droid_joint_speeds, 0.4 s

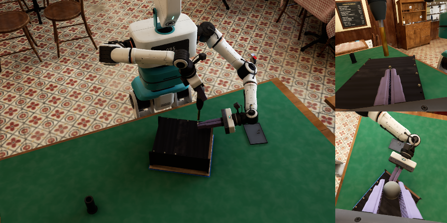R joints 126 20 -106 86 -44 69 149, 451 34 1130, 0 41 -91, 100 1 0, 33. L joints 52 34 -62 67 -41 80 -96, 452 35 924, -33 -92 -21, -94 34 0, 2. Torso joints 359. Base. Camera 1446 -502 2160, -66 24 -71, 36 93 -2

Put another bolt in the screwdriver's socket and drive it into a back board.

[-0.01, 0.00, -0.01, 0.01, -0.01, -0.01, 0.00, 0.99, 0.00, 0.00, 0.00, 0.00, 0.00, 0.00, 0.00, 1.00, 0.000, 0.000, 0.000, 0.000]
